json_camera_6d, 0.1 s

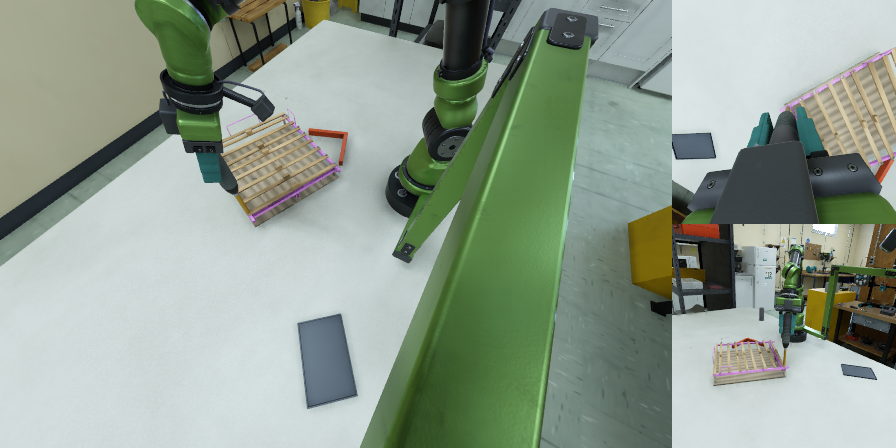R -226 -103 406, -28 54 79, -31 -84 45, 34. Camera 528, 0 -47 -88
{"arm": {"position": [-0.226, -0.103, 0.406], "rotation": [-0.907, 0.117, -0.405, -0.310, -0.835, 0.454], "gripper": 0.034}}

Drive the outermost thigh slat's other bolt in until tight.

{"arm": {"position": [-0.226, -0.100, 0.410], "rotation": [-0.906, 0.116, -0.407, -0.310, -0.836, 0.453], "gripper": 0.000}}
